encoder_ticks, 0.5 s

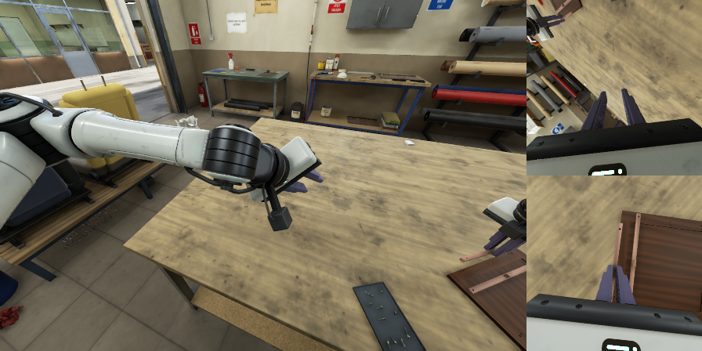R joints 85 60 -100 60 -103 69 70, 548 -594 839, 14 -28 -95, -91 -42 0, 8. L joints 100 32 -92 124 -127 62 -49, 491 -31 1049, 63 -47 -62, -17 69 -70, 34. Torso joints 346. Base. Camera 154 17 1327, 77 15 -62, 20 -98 0
3018,2731,910,2734,879,2839,2846,8,3190,2417,999,3464,598,2749,1491,34,346,0,0,2048

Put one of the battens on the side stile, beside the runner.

2959,2713,905,2664,866,2754,2809,0,3189,2417,998,3464,597,2749,1492,34,347,0,0,2048
